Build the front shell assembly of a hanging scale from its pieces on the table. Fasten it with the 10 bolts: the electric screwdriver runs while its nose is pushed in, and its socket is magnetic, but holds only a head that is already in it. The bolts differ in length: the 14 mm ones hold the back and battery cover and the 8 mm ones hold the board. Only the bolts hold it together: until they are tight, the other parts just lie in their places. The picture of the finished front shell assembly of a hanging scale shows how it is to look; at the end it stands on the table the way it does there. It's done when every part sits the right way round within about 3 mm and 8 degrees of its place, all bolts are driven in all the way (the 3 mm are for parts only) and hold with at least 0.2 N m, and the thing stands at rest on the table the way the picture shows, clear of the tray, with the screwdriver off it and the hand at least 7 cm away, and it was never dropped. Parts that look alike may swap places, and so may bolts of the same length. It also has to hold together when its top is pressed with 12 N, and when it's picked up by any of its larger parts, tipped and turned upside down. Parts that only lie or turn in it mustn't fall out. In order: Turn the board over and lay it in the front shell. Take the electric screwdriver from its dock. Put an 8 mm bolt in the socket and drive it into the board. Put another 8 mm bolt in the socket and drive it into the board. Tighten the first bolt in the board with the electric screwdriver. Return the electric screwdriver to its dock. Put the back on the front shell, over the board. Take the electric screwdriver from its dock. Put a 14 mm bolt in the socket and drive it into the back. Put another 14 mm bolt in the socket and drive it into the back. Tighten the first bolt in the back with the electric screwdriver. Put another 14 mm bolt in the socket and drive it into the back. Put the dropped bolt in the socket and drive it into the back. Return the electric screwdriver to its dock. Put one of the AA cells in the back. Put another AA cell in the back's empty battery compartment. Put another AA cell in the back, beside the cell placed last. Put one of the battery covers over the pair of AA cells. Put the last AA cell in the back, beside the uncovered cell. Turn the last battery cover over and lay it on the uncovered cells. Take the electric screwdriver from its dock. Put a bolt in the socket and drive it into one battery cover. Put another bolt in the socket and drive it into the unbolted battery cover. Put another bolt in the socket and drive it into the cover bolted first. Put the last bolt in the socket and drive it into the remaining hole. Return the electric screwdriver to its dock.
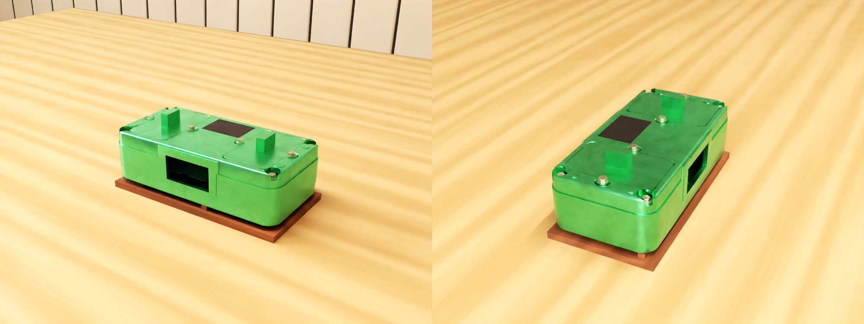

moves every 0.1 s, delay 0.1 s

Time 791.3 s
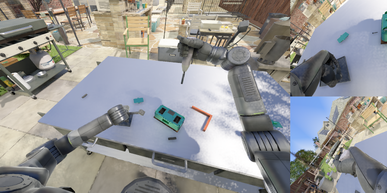C545 R530540362401494485485497599000t536564602i520535572m506533572r491528569l479527569e591589280 L471642344500600502509502400000t517461607i519448608m507457571r490459563l479460558e404612283 E514542

Rt497509495 Lr500501501
Rr498512483
Lm500500501
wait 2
L500498499
R497498499 L500494499
R493498500 L501488500
R486498501 L503482501501502502500
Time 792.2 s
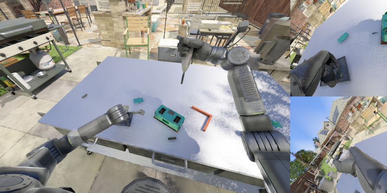C545 R530540362401494485485497599000t536564603i520535572m506533572r491528569l479527569e591589280 L471641344500600502509502400000t517461607i519448608m507457572r490460564l479460558e404612283 E514542

R479498503e492497505 L506479501502504506500
R469499505 L511480503503508512500
R462499508 L516483506505512517500
R457499509 L520485507507515520500
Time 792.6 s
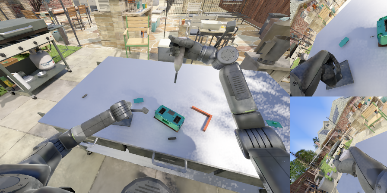C545 R522540364401494485485497599000t536564603i520535572m506533572r491528569l479527569e588588283 L473635345492600505504505400000t517461607i519448608m507457572r490460564l479460558e407611288 E514542

R455498509 L522486508508516522500e524489527
R455497508 L523485507508516522500
R457496508t498510494l498513477 L522486507508515522500
R458497508m499510484e475490511 L522486507508515521500
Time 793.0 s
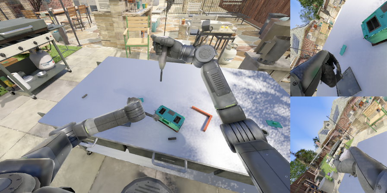C545 R504540368401494485485497599000t536564603i520535572m506533572r491528569l479527568e577587288 L481629349466592519480512403000t517461607i519448608m507457572r490460564l479460558e417607299 E514542

R458497507r499512482 L522485507508516522500
R463503504e481493507 L522485507507516522500
R470510499i501509479e490497503 L521486506508516522500
R483519493 L521486506508516522500
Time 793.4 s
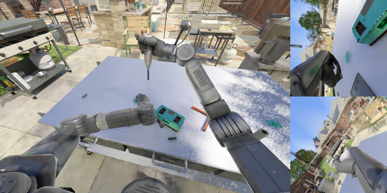C545 R486541371401494485485497599000t537564603i520535572m505533572r491528569l479527568e567583292 L490623353445573540453512413000t517461607i519448608m507457572r490460564l479460558e426602306 E514542

R497523488e508516491 L521486506508516521500
R507527484 L520486507507516521500
R510526483t497510494 L519487508507515521500
R509524485 L516489507507513519500e510484511
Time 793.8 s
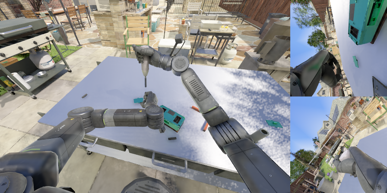C545 R484551367401494485486497599000t537564603i519535572m505533572r491528569l479527568e569589289 L497617357437550560432503426000t517461607i519448608m507457572r490460564l479460558e433597312 E514542

R507519489m500510484 L513492505506511515500
R504515492 L509494503504509511500
R501510495 L506496502502506507500
R500505497 L503497500501503504500
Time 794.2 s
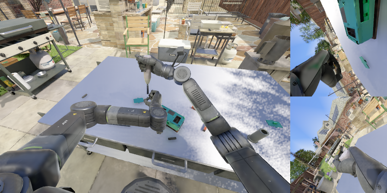C545 R487559363401494485486497599000t537564603i519535572m505533572r491528569l479527568e572596284 L502614359438532572423493437000t517461607i519448608m507457572r490460564l479460558e435592315 E514542

hold
Rl499513477
R500498499
Ri502509479
hold
hold
Rt497510493r498512483
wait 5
L501498499
Rt497509495
hold
L500499499
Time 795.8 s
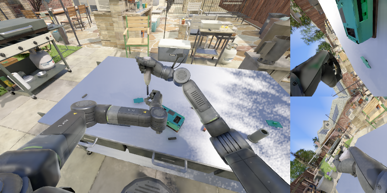C545 R486560363401494485485497599000t536565602i520535572m505533572r491528569l479527568e571598283 L503613359439530573422492438000t517461607i519448608m507457572r490460564l479460558e436591316 E514542

hold
Rl499513478
hold
Rr499512483
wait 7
Rt498510494
hold
Rl498513478
hold
hold
hold
hold
hold
Rl499513478
R500498498500499500500
R501498497500497500500 L500498499500502500500
R501498496500495500500 L500498499500505499500
R501498495500492500500 L499497499501509499500
R501498494500489500500 L499497499501511498500
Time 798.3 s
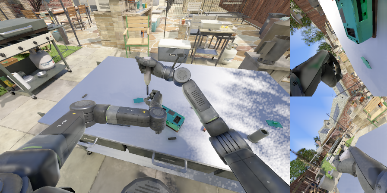C545 R487560363402493483483497598000t537564603i520535572m505533572r491528569l479527568e570598283 L503613360440531574421492439000t517461607i519448608m507457572r490460564l479460558e434591316 E514542

R502497494500488500500 L498496499500512498500
R501497495500490500500t497510494m500509483 L498497499500510499500
R501497496500493500500 L499498499500507499500
R501498496500495500500 L500499499500504499500
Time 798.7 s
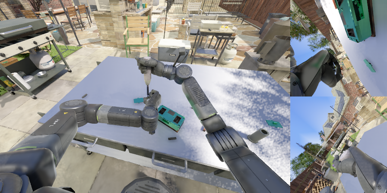C545 R488560361406492468468497595000t537564603i520535572m505533572r491528569l479527568e567596285 L503612360453531583412494453000t517461607i519448608m507457572r490460564l479460558e426589315 E514542

R502497497501498500500
R501498498i501510480
Rt497510493m500510484
Rr498512483
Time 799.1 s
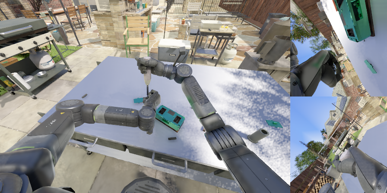C545 R488560360407491464464496593000t537564603i520535572m506533572r491528569l479527568e566595286 L503612360457532584410495456000t517461607i519448608m507457572r490460564l479460558e424588314 E514542

hold
hold
hold
Rl498513478
hold
Rt497509495
hold
hold
hold
hold
hold
hold
hold
Ri502509480l499513477
hold
hold
hold
Rr499512483
hold
Rm500510485
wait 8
Rm499510485
hold
hold
hold
Rt498510494 L501498499t501498499i501503498
L501498501500499501500t501496498i501504497m500500498r500499498l500500498
L501497502500498501500m500500497r500500497
L501497501r500500497l500500498
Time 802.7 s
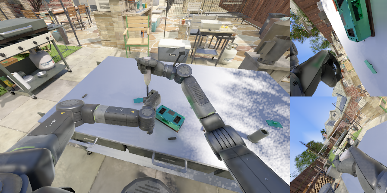C545 R488560360407491464464496593000t537564603i520535572m505533572r491528569l479527568e566595286 L503612360456532584411494456000t518461607i519448608m507457571r490460564l479460557e424588315 E514542

L500497500m500500497r500500497l501499498
L500497499m500500497l501499498
Rm500510484 L500497499r500499498l500499498
Lm500499498
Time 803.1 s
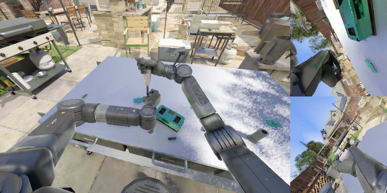C545 R488560360407491464464496593000t537564603i520535572m505533572r491528569l479527568e566595286 L503612361455532583411494454000t518461607i519448608m507457567r490459560l479460554e425588315 E514542

L500498499r499499499
hold
hold
hold
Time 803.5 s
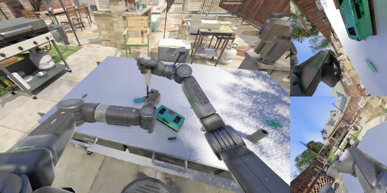C545 R488560360407491464464496593000t537564603i520535572m505533572r491528569l479527568e566595286 L503611361455532583411494454000t518461607i519448608m507456565r490458559l478459553e425588315 E514542

hold
L501498498
L501498499
L502498499
L502499500
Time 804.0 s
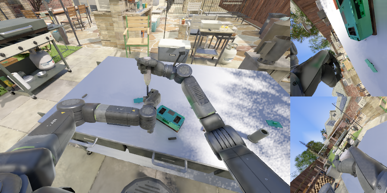C545 R488560360407491464464496593000t537564603i520535572m505533572r491528569l479527568e566595286 L503611361455532583411494454000t518461607i519448608m507456565r490458559l478459553e425588315 E514542

Rr498512483l498513478 L501499500
Rt497510493 L500498500i501504497
L499498499
L499498498
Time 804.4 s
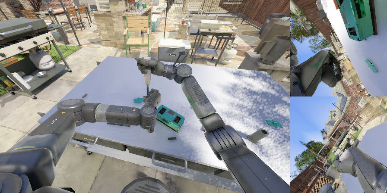C545 R488560360407491464464496593000t537564603i520535572m505533572r491528569l479527568e566595286 L503611361455532583411494454000t518461607i519448608m507456565r490458559l478459553e425588315 E514542

hold
Rl499513478
hold
L501498499
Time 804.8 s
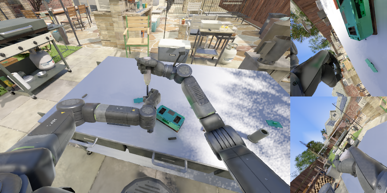C545 R488560360407491464464496593000t537565602i520535572m505533572r491528569l479527568e566595286 L503611361455532583411494454000t518461607i520448608m507456565r490458559l478459553e425588315 E514542

Rt497509495
hold
hold
hold
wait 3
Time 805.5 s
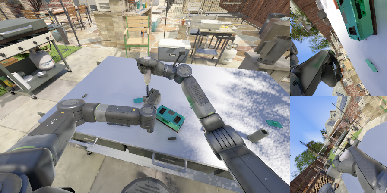C545 R488560360407491464464496593000t536564603i520535572m505533572r491528569l479527568e566595286 L503611361455532583411494454000t518461607i520448608m507456565r490458559l478459553e425588315 E514542

L500499498
L500500498
L500501498e500498501
hold
Rr499512483
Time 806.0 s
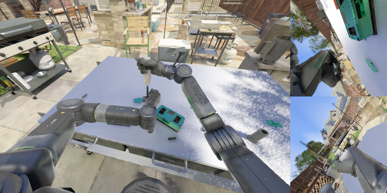C545 R488560360407491464464496593000t536564603i520535572m505533572r491528569l479527568e566595286 L503611361455532583411494454000t518461607i520448608m507456565r490458559l478459553e425588315 E514542

R501497499500500499500
hold
Li500504498
L501499499
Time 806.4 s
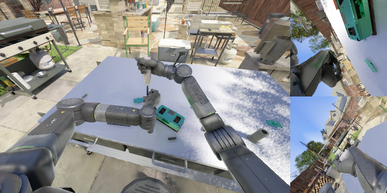C545 R488560360407490464464496593000t536564603i520535572m505533572r491528569l479527568e566595286 L503611361455532583411494454000t518461607i520448608m507456565r490458559l478459553e425587315 E514542

hold
hold
L501498498
Lt500498499i500502499
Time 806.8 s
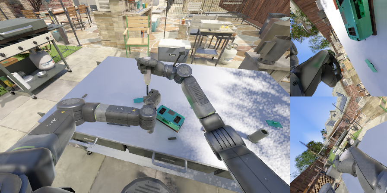C545 R488560360407490464464496593000t536564603i520535572m505533572r491528569l479527568e566595286 L503611361455532583411494454000t518461607i519448608m507456565r490458559l478459553e425587315 E514542

Lt500499500i500501500
R500498498 Lt500501500i500499500
Lt500502500i500498500
Lt500503500i500497500
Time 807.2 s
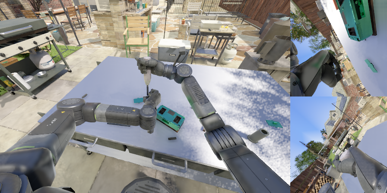C545 R488560360407491464464497593000t536564603i520535572m505533572r491528569l479527568e566595286 L503611360455532583411494454000t518461607i519448608m507456565r490458559l478459553e425587315 E514542

Lt500503500i499497500
Rl498513477 Lt500504500i499494500m500501504r500500502l500501502
Lt500502500m500500503r500500503l500501504
Lr500500504
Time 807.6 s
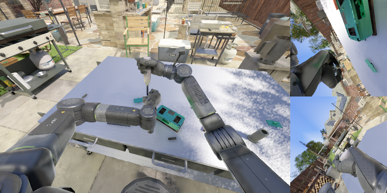C545 R487560360407491464464497593000t536564603i520535572m505533572r491528569l479527568e566595286 L503611360455532583411494454000t518465607i519444608m507456566r490458559l478459554e425587315 E514542

Lm499500502r500500503l501501504
hold
Lm500500502r500500502
Rt498510494l499513477 Lm500500502
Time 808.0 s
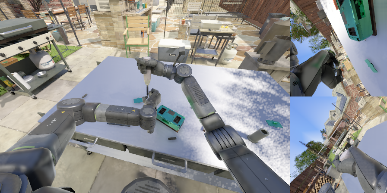C545 R487560360407491464464497593000t536564603i520535572m505533572r491528569l479527568e566595286 L503611361455532583411494454003t518466607i518440608m506456569r490459563l479461558e425587315 E514542

Lm500500502
Lm500500502r500501501
Lm500500502
Lm500500502r500501501
Lm500500502
hold
hold
Rm500510484
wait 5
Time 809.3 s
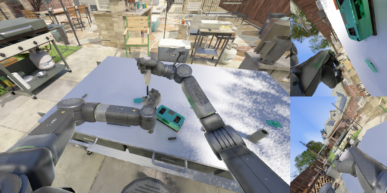C545 R487560360407491464464497593000t537564603i520535572m506533572r491528569l479527568e566595286 L503611361455532583411494454003t518466607i518440608m506457574r490460566l479461559e425587315 E514542

Rt497510494
hold
hold
Rt497510493i501509480r498512483
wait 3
R501496499 L501500498
R501491500 L502502496
R500485502 L503502491500499500500
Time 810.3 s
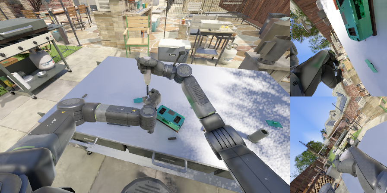C545 R488560360407491464464497593000t537565602i519535572m506533572r491528569l479527568e566595286 L503611360455532583411494454003t518466607i518440608m506457574r490460566l479461559e425587315 E514542

R498480505t497509495e500483509 L505497483500496500500
R497478508e502477511 L504493479500493501500
R499475511501501499500e503472512 L500492479501489502500
R509483507502503499500e513481506 L496493483500487502500
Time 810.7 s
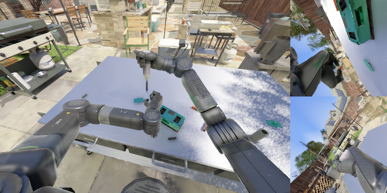C545 R487552363407491464464497593000t536564603i519535572m506533572r491528569l479527568e566589289 L504610354449532580414494449002t518466607i518440608m506457574r490460566l479461559e430589315 E514542

R526499495503505499500e531503492 L495495488500489502500
R539516482503507499500 L498496493499494501500t500499499i500502499
R544522476503508499500 L502497497499498499500t500497498i500504498m500500498r500500498l500500499
R544522474503508499500e541528465 L506498499496502497500m500500497r500500497l500500497
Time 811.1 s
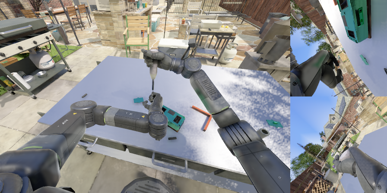C545 R495552362405492470470494595000t536564603i519535572m506533572r491528569l479527568e576589287 L502609350440531574421492439002t518466607i518440608m506457574r490460566l479461559e436591315 E514542

R545524474503508499500l498513478 L509501501493505495500t500497499i500502499m500500497
R545525474504507499500 L513501503489507492500t500501501i500498501m500500502r500500502l500500502
R544525474504507499500e531523458 L517502504486509489500m500500502r500500502l500500502
R543523473504507499500l499513478 L521503506483511487500m500500502r500500502
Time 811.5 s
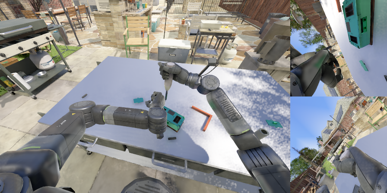C545 R515564351402494482483490598000t536564603i519535572m506533572r491528569l479527568e591601272 L506610351448544573417492445000t518463606i519442607m507457573r490460564l479461558e435591316 E514542

R543522474503507499500m500510485 L522505505482512486500m500500501r500500501l500500501
R541521476503507499500i502509480 L523505505482512486500
R539520478503506499500r499512483 L524506505481513486500
R531516481503505499500e511510467 L524505507481513486500
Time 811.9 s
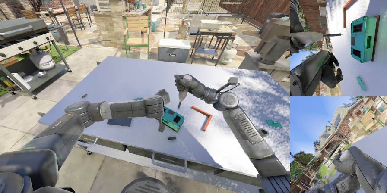C545 R529573343401495491492487599000t536564603i519535572m506533572r491528569l479528568e601608254 L515613353466567567409495459001t518465606i519441608m507457574r490460566l478461560e432591315 E514542

R521511487502503499500 L523505507481513485500
R511505493 L522505508481513485500
R504501497501500500500 L522506508481513485500e499497501
L523506508481512485500
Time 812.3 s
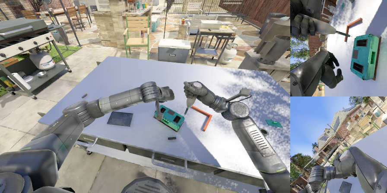C545 R539578337400495496497484599000t536564603i520535572m506533572r491528569l479528568e604612244 L526616355492587549403504476001t518465606i519441608m507457574r490460566l478461560e430591315 E514542

L524506507481512485500
L523506507482512485500
L522506507483512486500
L520506507484511487500
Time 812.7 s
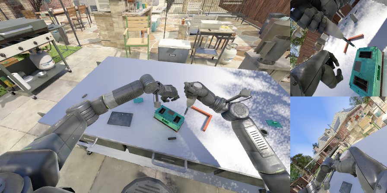C545 R539578337400494496497484599000t536564603i520535572m506533572r491528569l479528568e604612243 L537620358519596521403521491001t518465606i519441608m507457574r490460566l478461560e434591316 E514542

L517505505486509489500
L512504504490507491500
L508502501494505494500
L504501500496503497500
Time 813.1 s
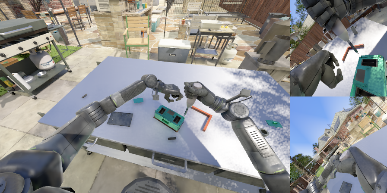C545 R539578337400494496497484599000t536564603i520535572m506533572r491528569l479528568e604612243 L544622359533594501406533497001t518465606i519441608m507457574r490460566l478461560e442593315 E514542

hold
hold
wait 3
Rm499510485
hold
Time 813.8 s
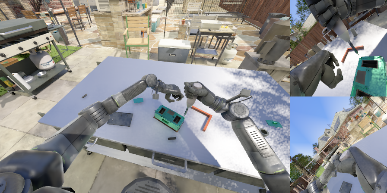C545 R539578337400494496497484599000t536564603i520535572m505533572r491528569l479528568e604612243 L545622359535594498406534498001t518465606i519441608m507457574r490460566l478461560e445593315 E514542

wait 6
Rr498512483
hold
hold
Rm500510484
hold
Rt498510494
Rl498513478
hold
hold
hold
hold
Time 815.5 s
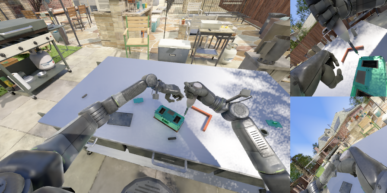C545 R539578337400494496497484599000t537564603i520535572m505533572r491528569l479527568e604612243 L545622359534594498406534498001t518465606i519441608m507457574r490460566l478461560e445593315 E514542

Rr499512483
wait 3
R499499499
R499502499
R499506498500501499500l499513478
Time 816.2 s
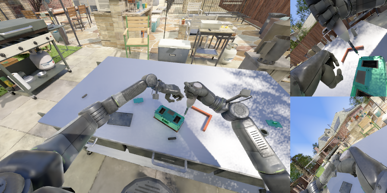C545 R539579337400494496497484599000t537564603i520535572m505533572r491528569l479527568e604612243 L545622359534594498406534498001t518465606i519441608m507457574r490460566l478461560e445593315 E514542

R499509498
R499509498
R499505499t497510493
R499501499
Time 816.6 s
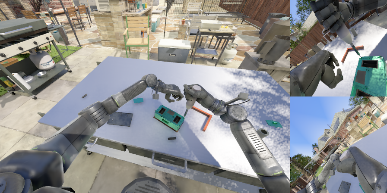C545 R540582337400494497498484599000t537564603i520535572m505533572r491528569l479528568e603614242 L545622359534594498406534498001t518465606i519441608m507457574r490460566l478461560e445593315 E514542

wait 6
Rt497509495r498512483
hold
hold
hold
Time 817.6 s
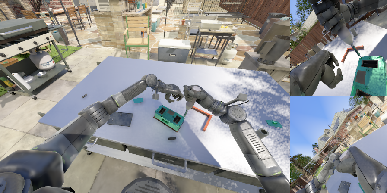C545 R540583337400494497498484599000t537564602i520535572m505533572r491528569l479528568e602614242 L545622359534594498406534498001t518465606i519441608m507457574r490460566l478461560e445593315 E514542

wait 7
Rr499512483
hold
hold
hold
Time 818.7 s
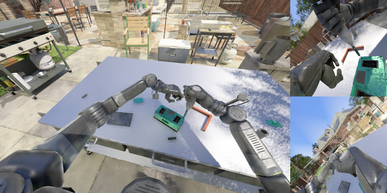C545 R540583337400494497498484599000t537564603i520535572m505533572r491528569l479528568e602614242 L545622359534594498406534498001t518465606i519441608m507457574r490460566l478461560e445593315 E514542

Rm500510485
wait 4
R499499499
R499500499
R499502499
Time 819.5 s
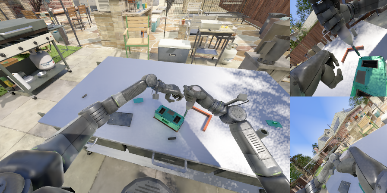C545 R540583337400494497498484599000t537564603i520535572m506533572r491528569l479528568e602614242 L545622359534594498406534498001t518465606i519441608m507457574r490460566l478461560e445593315 E514542

R498503500l498513478
R498503500
R499502499r498512483
R499501499
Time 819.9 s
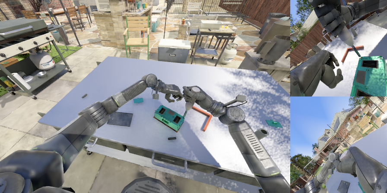C545 R539585337400494497498484599000t537564603i520535572m506533572r491528569l479527568e601615241 L545622359534594498406534498001t518465606i519441608m507457574r490460566l478461560e445593315 E514542

R499500499
R499501499
R499501499
R499501499
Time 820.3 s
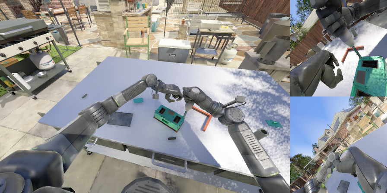C545 R539586337400494497498484599000t537564603i520535572m506533572r491528569l479527568e601616241 L545622359534594498406534498001t518465606i519441608m507457574r490460566l478461560e445593315 E514542

R499500499
R499501499l499513477
hold
R499501499t498510494
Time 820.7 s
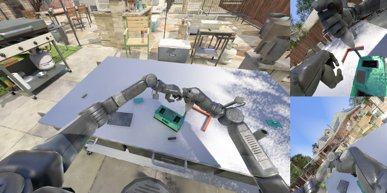C545 R539587337400494497498484599000t537564603i520535572m506533572r491528569l479527568e601616241 L545622359534594498406534498001t518465606i519441608m507457574r490460566l478461560e445593315 E514542

hold
R499498499
Rr499512483
hold
hold
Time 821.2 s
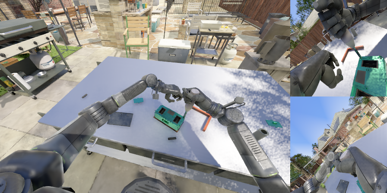C545 R539587337400495497498484599000t537564603i520535572m506533572r491528569l479527568e601616241 L545622359534594498406534498001t518465606i519441608m507457574r490460566l478461560e445593315 E514542

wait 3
Rt497510493
hold
R499499501i501509480
R498499501l498513478
R498500501
Rr498512483
